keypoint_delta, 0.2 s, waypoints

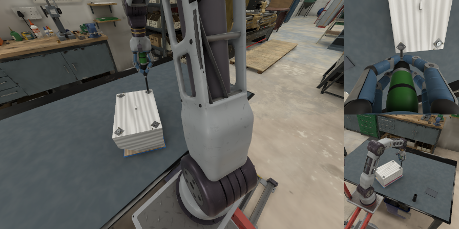R -144 276 600, -1 100 1, -98 -1 -19, 4, tips 19 -10 145, 18 10 145, -18 12 145, -18 -12 145. Base. Camera 570, 0 72 70, 100 0 0

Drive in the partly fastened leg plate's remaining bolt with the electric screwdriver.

R500503500496500499504500501t497526484i505464476m505462474r505538474 B500500500
